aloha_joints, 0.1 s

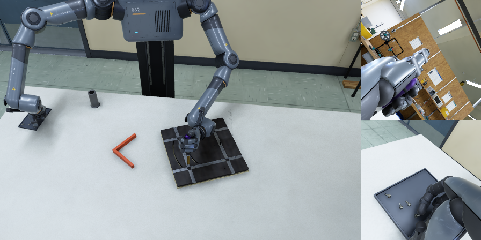R joints 64 83 -112 68 -78 73 -7, 378 -577 18, 14 -18 -97, -99 -10 -12, 2, tips 17 33 108, 25 59 109, 6 44 75, -13 40 67. L joints 29 32 -50 74 47 38 86, 676 68 199, 25 -93 27, -92 -32 -23, 0, tips 69 -94 79, 25 -47 84, 6 -35 71, -13 -36 71. Torso joints 659. Base. Camera 1411 43 1087, -69 5 -73, 7 100 0
[0.501, 0.556, -0.879, 1.292, 0.821, 0.657, 1.502, 0.00, 0.069, -0.094, 0.079, 0.025, -0.047, 0.084, 0.006, -0.035, 0.071, -0.013, -0.036, 0.071, 1.113, 1.444, -1.949, 1.194, -1.369, 1.269, -0.118, 0.02, 0.017, 0.033, 0.108, 0.025, 0.059, 0.109, 0.006, 0.044, 0.075, -0.013, 0.040, 0.067, 0.659, 0.000, 0.000, 0.000]

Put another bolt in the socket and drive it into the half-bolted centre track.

[0.500, 0.560, -0.875, 1.300, 0.822, 0.647, 1.502, 0.00, 0.067, -0.095, 0.079, 0.025, -0.046, 0.082, 0.006, -0.037, 0.068, -0.013, -0.038, 0.068, 1.114, 1.444, -1.949, 1.193, -1.369, 1.270, -0.118, 0.02, 0.017, 0.033, 0.108, 0.025, 0.059, 0.109, 0.006, 0.044, 0.074, -0.013, 0.040, 0.066, 0.659, 0.000, 0.000, 0.000]
